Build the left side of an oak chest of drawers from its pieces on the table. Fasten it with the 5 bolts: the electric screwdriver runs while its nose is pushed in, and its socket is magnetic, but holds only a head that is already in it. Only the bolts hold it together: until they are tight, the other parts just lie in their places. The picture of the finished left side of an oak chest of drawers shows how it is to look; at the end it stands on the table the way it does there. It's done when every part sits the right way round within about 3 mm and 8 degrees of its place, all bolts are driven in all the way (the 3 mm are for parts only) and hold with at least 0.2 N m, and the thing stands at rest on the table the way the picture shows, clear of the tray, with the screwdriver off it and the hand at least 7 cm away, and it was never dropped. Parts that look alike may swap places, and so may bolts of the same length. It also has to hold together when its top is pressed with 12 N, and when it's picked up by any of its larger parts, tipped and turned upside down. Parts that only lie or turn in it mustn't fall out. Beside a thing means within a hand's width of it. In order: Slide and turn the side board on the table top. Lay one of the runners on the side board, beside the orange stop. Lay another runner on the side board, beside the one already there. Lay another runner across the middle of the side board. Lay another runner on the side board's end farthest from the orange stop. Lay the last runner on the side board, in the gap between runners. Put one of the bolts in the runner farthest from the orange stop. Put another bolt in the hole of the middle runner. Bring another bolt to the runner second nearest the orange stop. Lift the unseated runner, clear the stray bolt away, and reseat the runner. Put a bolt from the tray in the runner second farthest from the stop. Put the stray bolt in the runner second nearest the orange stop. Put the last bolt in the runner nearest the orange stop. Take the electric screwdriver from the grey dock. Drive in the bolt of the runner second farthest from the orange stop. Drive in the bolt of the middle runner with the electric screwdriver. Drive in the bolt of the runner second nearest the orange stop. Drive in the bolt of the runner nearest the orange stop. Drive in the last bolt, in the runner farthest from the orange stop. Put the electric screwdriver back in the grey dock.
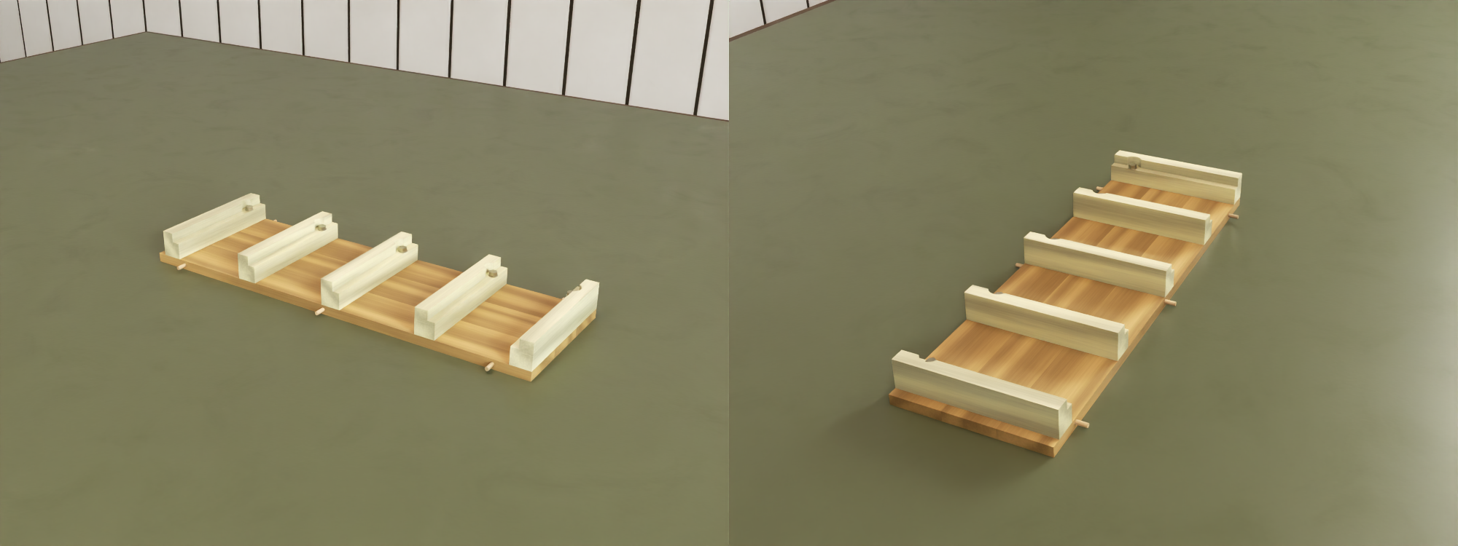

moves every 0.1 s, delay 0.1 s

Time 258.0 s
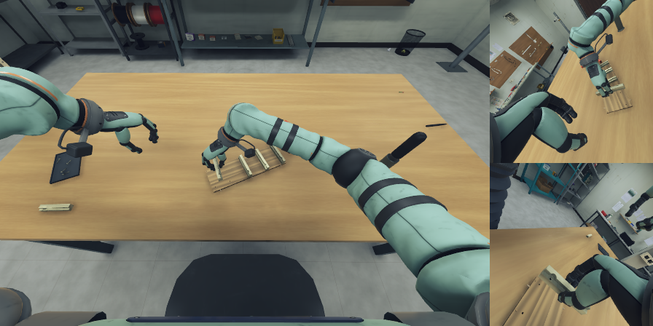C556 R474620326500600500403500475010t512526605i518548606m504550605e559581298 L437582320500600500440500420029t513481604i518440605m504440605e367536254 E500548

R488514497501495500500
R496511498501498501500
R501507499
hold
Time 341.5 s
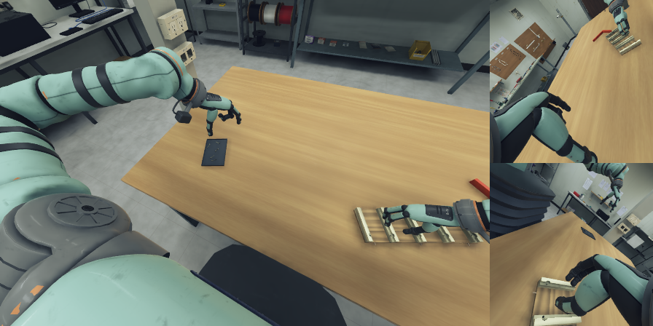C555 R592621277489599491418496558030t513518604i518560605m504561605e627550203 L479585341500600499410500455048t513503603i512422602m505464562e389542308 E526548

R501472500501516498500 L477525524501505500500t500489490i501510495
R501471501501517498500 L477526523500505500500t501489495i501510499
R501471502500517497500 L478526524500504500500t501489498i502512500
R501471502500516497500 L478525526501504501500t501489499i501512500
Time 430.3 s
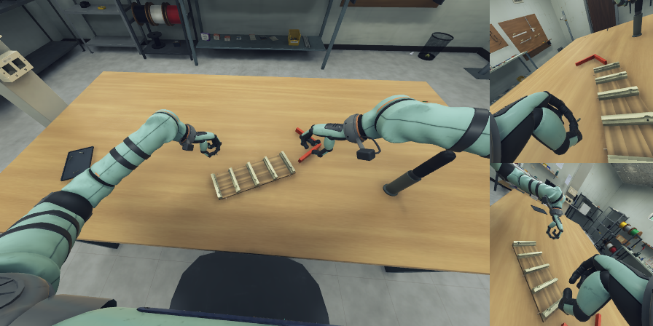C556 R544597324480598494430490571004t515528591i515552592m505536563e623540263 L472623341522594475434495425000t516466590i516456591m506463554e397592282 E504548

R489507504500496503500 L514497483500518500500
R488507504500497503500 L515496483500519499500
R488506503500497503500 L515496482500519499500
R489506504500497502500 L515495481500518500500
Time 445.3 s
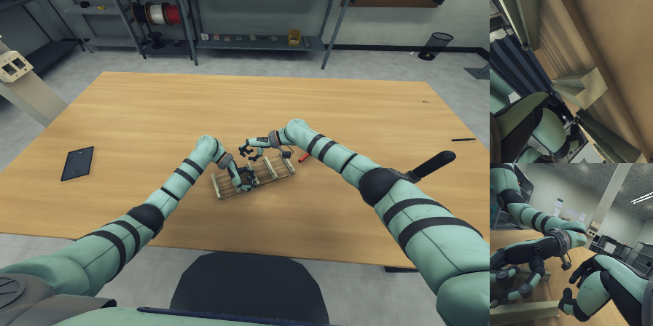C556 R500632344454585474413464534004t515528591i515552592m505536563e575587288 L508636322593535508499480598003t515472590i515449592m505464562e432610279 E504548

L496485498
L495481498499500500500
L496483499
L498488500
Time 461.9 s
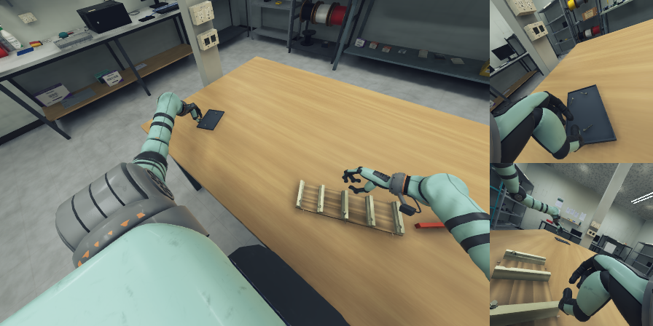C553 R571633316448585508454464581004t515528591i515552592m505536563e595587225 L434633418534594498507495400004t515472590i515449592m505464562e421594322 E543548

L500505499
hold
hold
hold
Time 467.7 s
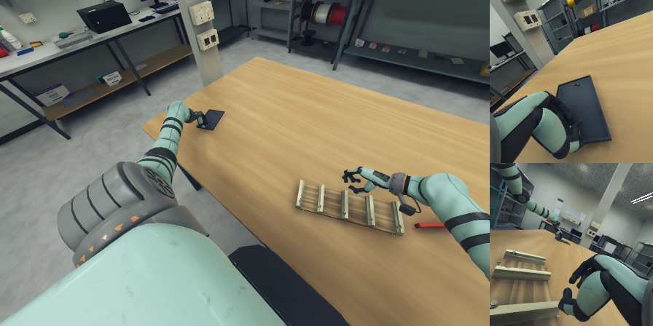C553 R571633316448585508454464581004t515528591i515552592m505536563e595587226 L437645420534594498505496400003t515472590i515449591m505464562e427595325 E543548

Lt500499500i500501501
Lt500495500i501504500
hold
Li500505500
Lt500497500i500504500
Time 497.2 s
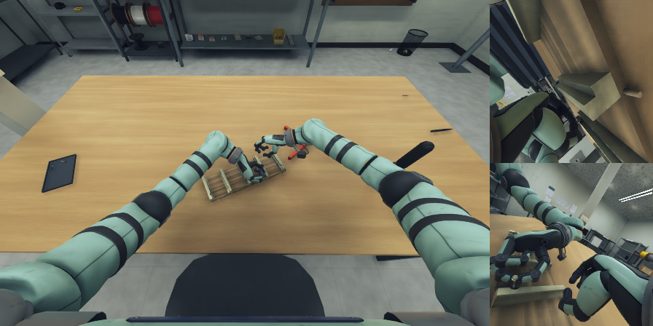C556 R516634349456588484415464538004t515528591i515552592m505536563e588587286 L519636330592536516488486598000t516466590i516457591m505463555e441603284 E500548

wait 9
Lt500498499
L499499499
L499500499
L500500499m500500501
L500500499i500502498
Li500502499m500500502
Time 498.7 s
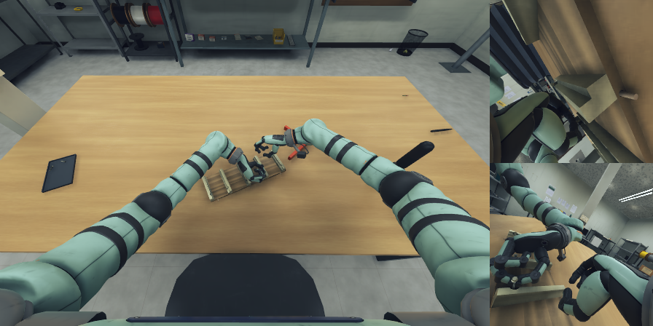C556 R516634349456588484415464538004t515528591i515552592m505536563e588587286 L519636330592536516488486598000t516466590i516457591m505463555e441603284 E500548

Lt500499499
hold
hold
hold
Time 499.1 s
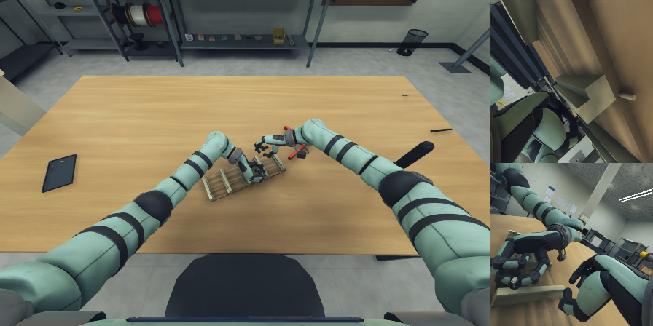C556 R516634349456588484415464538004t515528591i515552592m505536563e588587286 L519636330592536516488486598000t515466590i516457591m505463557e441603284 E500548

hold
hold
Lt499498499
Lm500501501
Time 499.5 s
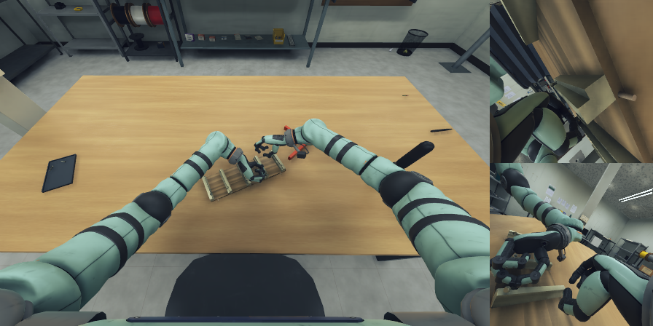C556 R516634349456588484415464538004t515528591i515552592m505536563e588587286 L519636330592536516488486598000t515466590i516458591m505463557e441603284 E500548

Lt499500500i500498500m500501503
Lt500502500i499496501m500500504
Lt500503501i499495501m500500505
Lm500500503
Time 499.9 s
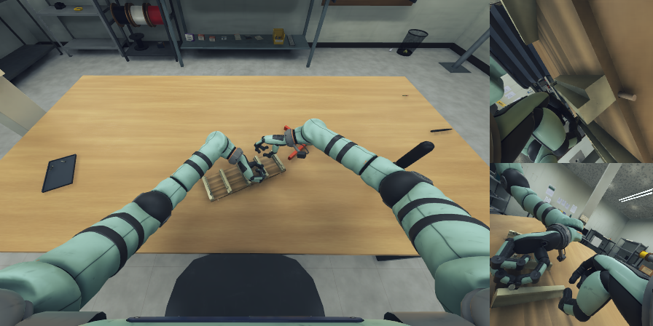C556 R516634349456588484415464538004t515528591i515552592m505536563e588587286 L519636330592536516488486598000t515467590i516455591m505463560e441603284 E500548

hold
L499498499i500499500
L499498500
L498498500
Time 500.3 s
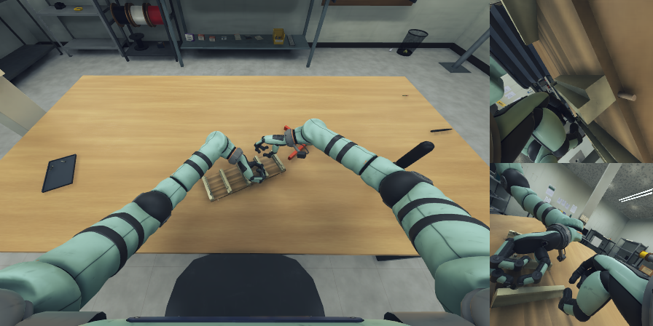C556 R516634349456588484415464538004t515528591i515552592m505536563e588587286 L519636330592536516488486598000t514469591i515453592m505464562e441603284 E500548

L498498500
L498498500
hold
Lt500504500i499496500
L500498498
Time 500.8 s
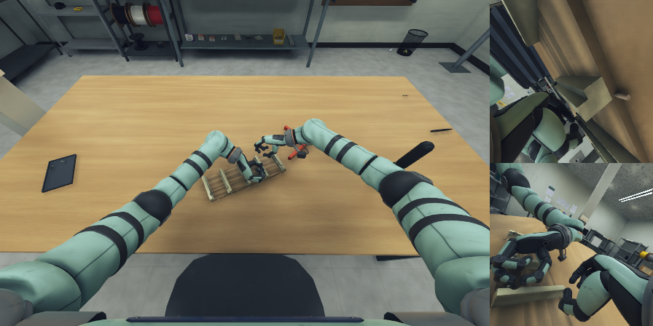C556 R516634349456588484415464538004t515528591i515552592m505536563e588587286 L518636330592536516488486598000t514469591i515452592m505464562e441602284 E500548

L500496498
L498491498i500499500
L496486498
L495483498
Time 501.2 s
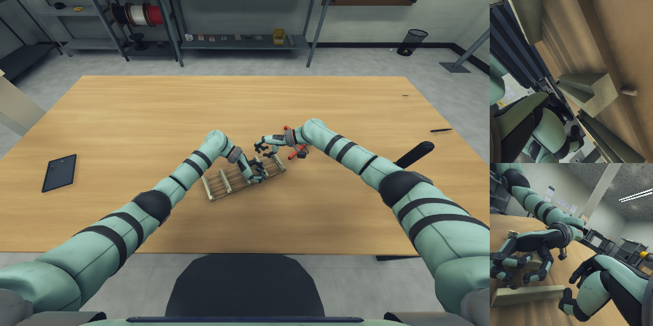C556 R516634349456588484415464538004t515528591i515552592m505536563e588587286 L518635330592536516488486598004t514473591i515449592m505464562e440603284 E500548

L496483498
L497486498
L499490498
hold
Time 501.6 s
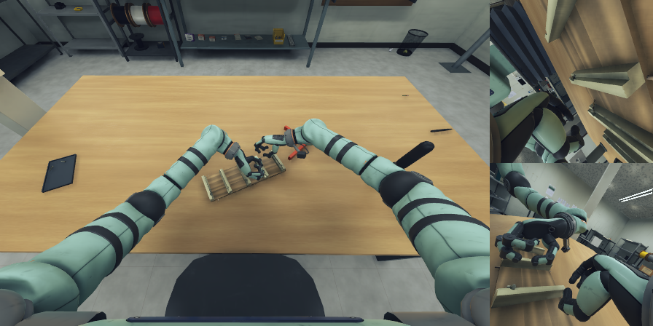C556 R516634349456588484415464538004t515528591i515552592m505536563e588587286 L517628330592536516488486598004t514473591i515449592m505464562e436602284 E500548

hold
hold
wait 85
L499498499
R499496499 L499495499
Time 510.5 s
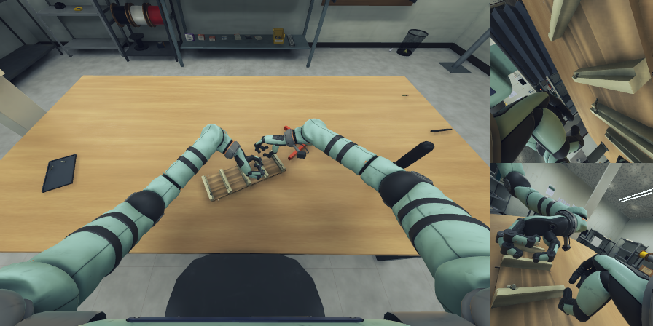C556 R516634349456588484415464538004t515528591i515552592m505536563e588587286 L517627329592536516488486598004t514473591i515449592m505464562e436602284 E500548

R499494499 L499491499
R500491499 L500485500e496494505
R500488499 L500480499
R499486498 L498477498499499500500
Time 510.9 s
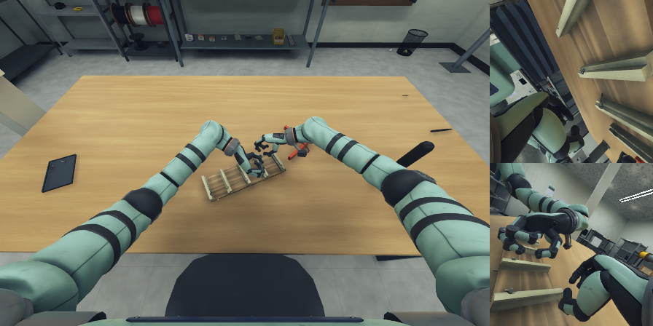C556 R516631349456588484415464538004t515528591i515552592m505536563e589586286 L517623330592536516488486598004t514473591i515449592m505464562e435602285 E500548

R499487497500501499500e505490503 L496476498498498500500
R500489497500502497500 L492478498496495500500
R500491496501503496500 L488482496494492500500
R500495495500504495500 L484487495492489500500
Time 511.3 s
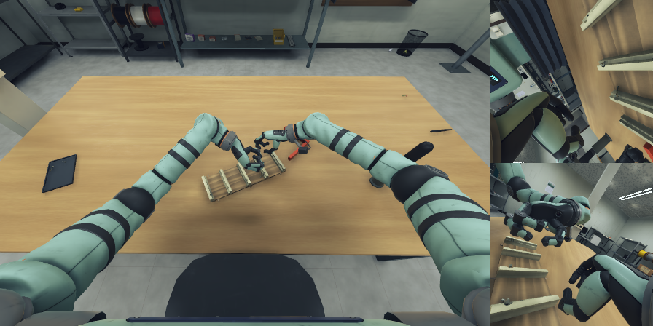C556 R516627348459590486414468540004t515528591i515552592m505536563e593581287 L513613329590538521480492598004t514473591i515449592m505464562e428601285 E500548

R500497494500504494500 L483489496491487501500
R500497494501504494500 L483490496490486501500
R501498495501505494500 L483490495490486501500
R500499495500505494500 L482491495490487501500
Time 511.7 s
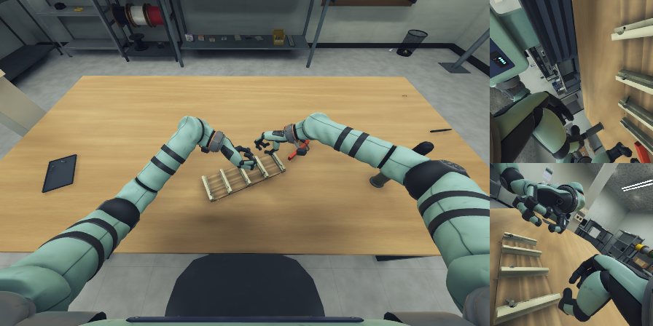C556 R516626346466593489415474546004t515528591i515552592m505536563e596578287 L507610328584543533462503592004t514473591i515449592m505464562e421603281 E500548

R500498495500505494500 L482491495489486500500
R500498495501505494500 L482490496489486501500
R500498494501505494500 L482490496490487501500
R501498494500505494500 L483491496490486501500
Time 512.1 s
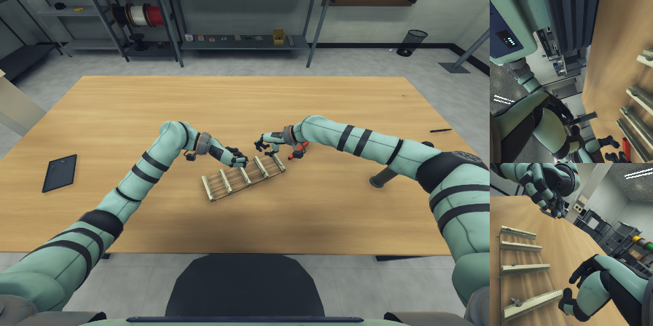C556 R517627345474596492417482552004t515528591i515552592m505536563e599572288 L498606327575551542443517580004t514473591i515449592m505464562e412605275 E500548

R501498494500505494500 L484491496490486501500
R500498494500505493500 L483491497490486501500
R500498494500505493500e498485506 L482490497490486501500
R500499494501504494500 L483491496490487501500
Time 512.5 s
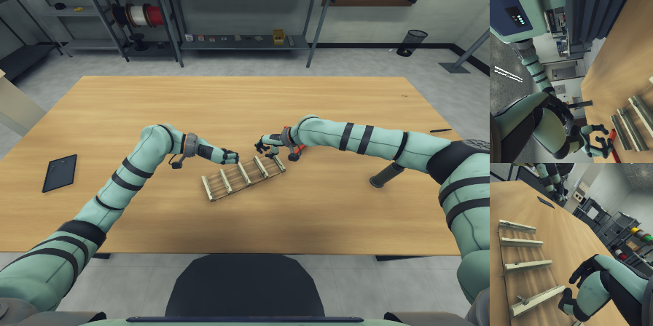C556 R517627343483598493420490559004t515528591i515552592m505536563e600565290 L490603327563560549426526562004t514473591i515449592m505464562e404605269 E500548

R500499494501504494500 L483492495490487501500
R500498495500505494500 L483491495490486501500
R500498494500505494500 L483491496490486501500
R500498494501505493500e495494505 L483491496490486502500
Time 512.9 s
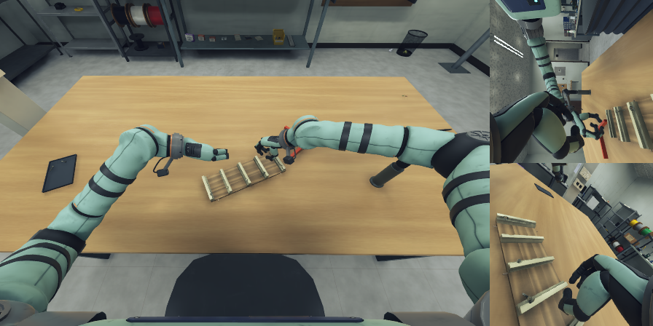C556 R518627341492599495424497565004t515528591i515552592m505536563e599562291 L482600325551569551415533540004t514473591i515449592m505464562e396602265 E500548

R500499495501505493500 L484490497490486502500
R500499495500505494500 L484490498490486501500
R500498495500505494500 L484490497490486501500
R500498495501505494500 L483490497490486501500
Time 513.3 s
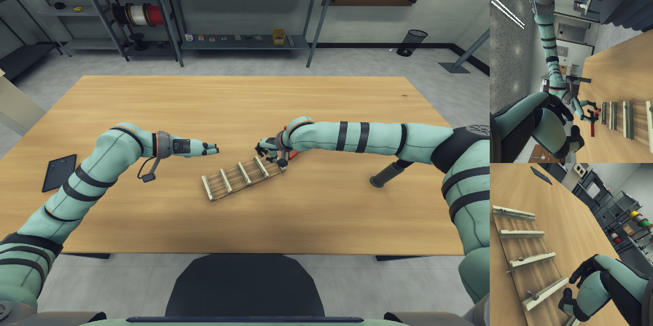C556 R518626339501600496429504570004t515528591i515552592m505536563e598560293 L474596324538578549408535515004t514473591i515449592m505464562e388597262 E500548

R500498495501505494500 L483490498490486501500
R500498494500505493500 L483491497490486502500
R500499494500505493500 L483491496490486502500
R500499495501505494500 L482491497490486501500
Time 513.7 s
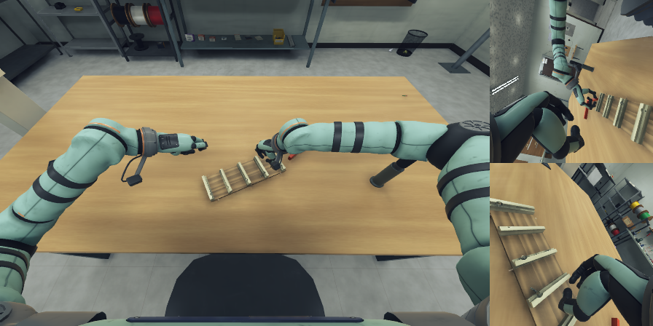C556 R518626337511599496436510576004t515528591i515552592m505536563e596559295 L466593324525586543406533489004t514473591i515449592m505464562e382590261 E500548

R500499495501505494500 L483491497489486501500
R500498495500505494500 L484490497489486502500
R500498495500505494500 L483490498490486502500e491481501
R501499494500505493500 L482490498490486501500
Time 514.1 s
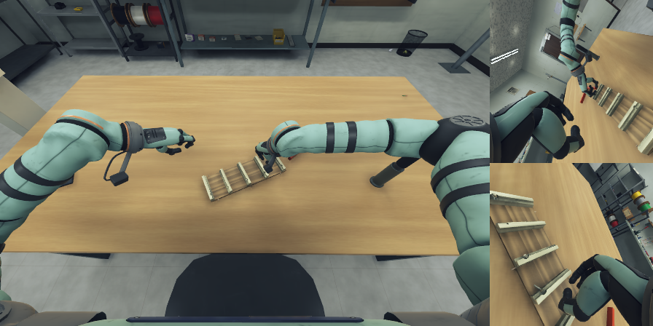C556 R519626335519598495443515581004t515528591i515552592m505536563e592558297 L458589323515593533411527464004t514473591i515449592m505464562e376581260 E500548

R501499494501504493500 L483490497490486501500
R500499494501505494500 L483490497490486502500
R500499494500505494500 L483490498490486502500
R501499495500505494500 L484491498490486502500
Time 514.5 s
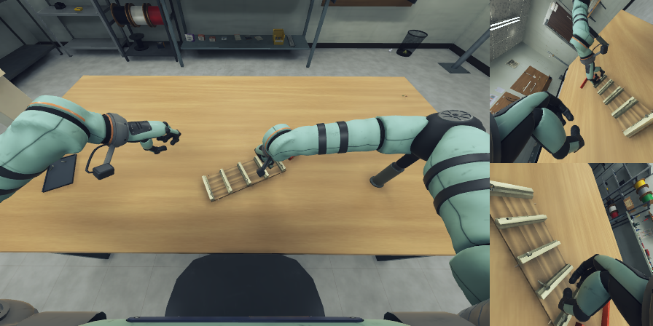C556 R519627333528596494451520585004t515528591i515552592m505536563e588557299 L449586322507598520421518442004t514473591i515449592m505464562e371571259 E500548

R501499496501505494500 L484491498490486502500
R501500495501504494500 L484491498490487501500
R501502496500504494500 L486492498491489501500
R500504496500503496500 L489494498494491501500
